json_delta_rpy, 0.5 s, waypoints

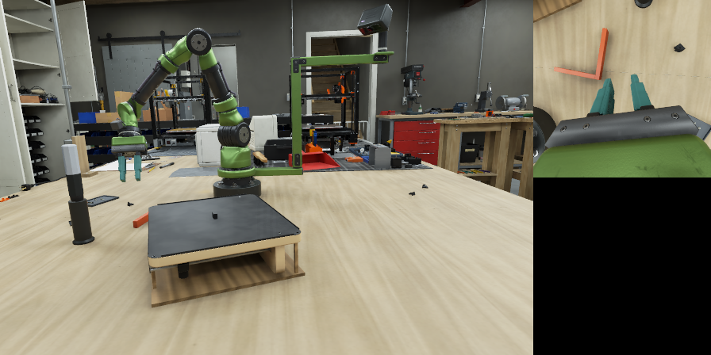R 180 -297 113, 45 11 -89, 22 -97 0, 32. Camera 1141 149 301, -98 -4 -20, -3 100 -3

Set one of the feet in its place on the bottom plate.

{"arm": {"position": {"x": -82.5, "y": -47.5, "z": -65.1}, "rotation": {"roll": 1.3, "pitch": -6.3, "yaw": -1.7}}}
